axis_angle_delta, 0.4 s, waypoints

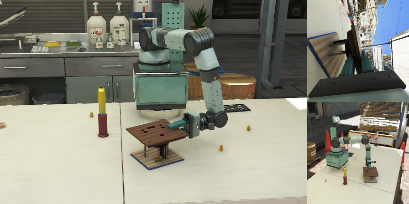R 463 -5 101, 42 -91 -4, 3 -3 100, 24. Camera 1838 -210 707, -94 9 -33, 9 100 1

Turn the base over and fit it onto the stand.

position: 0.1 0.0 -0.5; rotation: -0.97 -0.23 0.03 0.8; gripper: 0.0
